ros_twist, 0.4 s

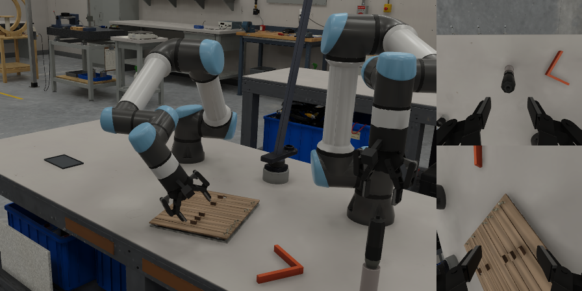R 547 93 83, -48 28 -83, 77 -30 -55, 85. L 537 636 288, 1 1 -100, 0 -100 -1, 61. Camera 1555 1042 698, -72 -62 -29, -66 75 3

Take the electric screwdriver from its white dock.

right_twist: {linear: {x: 0.005, y: -0.068, z: -0.027}, angular: {x: 0.43, y: -0.82, z: 0.89}}
right_gripper: {position: 0.085}
left_twist: {linear: {x: 0.001, y: -0.001, z: -0.003}, angular: {x: 0.00, y: 0.00, z: 0.00}}
left_gripper: {position: 0.061}
